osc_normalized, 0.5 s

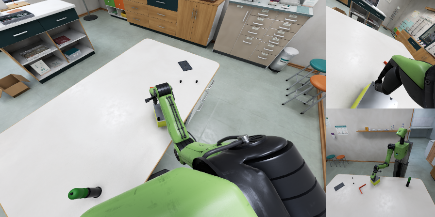R 571 -152 897, 0 0 -100, 100 1 0, 6, tips 16 30 124, 16 58 126, 7 45 63, -10 44 56. Base. Head -22 56. Camera 116 -27 1505, 52 -21 -83, -38 -93 0

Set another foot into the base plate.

[-0.006, 0.003, -0.078, 0.000, 0.000, 0.000, 1.00, 0.000, 0.000, 0.000, 0.000, 0.000, 0.000, 0.000, 0.000, 0.000, 0.000, 0.000, 0.000, 0.000, 0.000, 0.000, 0.000, 0.000]
